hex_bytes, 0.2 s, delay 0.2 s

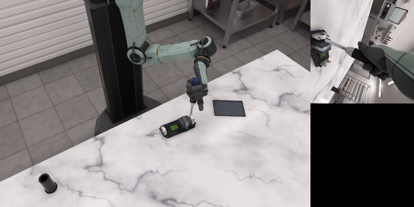R 110 804 703, -81 32 -50, 53 3 -85, 0, tips 80 114 95, 28 38 83, 6 37 70, -16 38 60. Camera 996, 0 76 65, 100 0 0

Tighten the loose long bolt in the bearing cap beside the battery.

82E876813800800800FFF800800800800800800800800800800800800
